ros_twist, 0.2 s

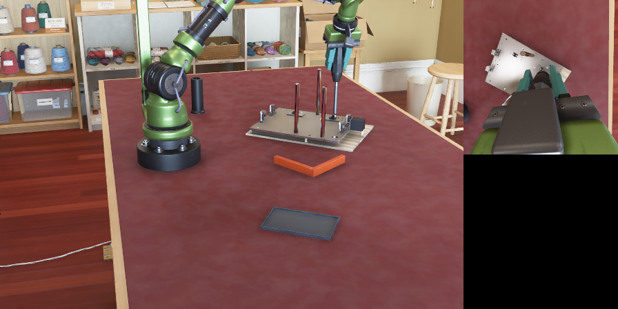R 522 143 195, 1 38 -92, 100 -2 1, 37. Camera -162 -1522 617, 20 91 -37, 98 -22 -1

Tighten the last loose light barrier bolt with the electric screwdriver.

twist: {linear: {x: -0.003, y: -0.004, z: -0.013}, angular: {x: 0.00, y: 0.00, z: 0.00}}
gripper: {position: 0.020}
